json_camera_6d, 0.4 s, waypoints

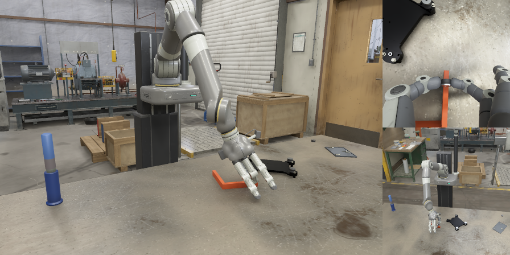R 214 185 992, 44 87 22, 19 15 -97, 18, tips 0 -22 158, 30 110 168, 0 19 160, -30 110 168. Base. Camera 426, 0 -98 -22
{"arm": {"position": [0.214, 0.185, 0.992], "rotation": [0.878, -0.470, 0.096, 0.189, 0.154, -0.970], "gripper": 0.018, "thumb": [0.000, -0.022, 0.158], "index": [0.030, 0.110, 0.168], "middle": [0.000, 0.019, 0.160], "ring": [-0.030, 0.110, 0.168]}, "base": [0.000, 0.000, 0.000]}

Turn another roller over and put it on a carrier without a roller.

{"arm": {"position": [0.213, 0.186, 0.992], "rotation": [0.975, -0.145, 0.166, 0.191, 0.180, -0.965], "gripper": 0.003, "thumb": [0.000, -0.021, 0.157], "index": [0.030, 0.110, 0.168], "middle": [0.000, 0.016, 0.158], "ring": [-0.030, 0.111, 0.167]}, "base": [0.000, 0.000, 0.000]}
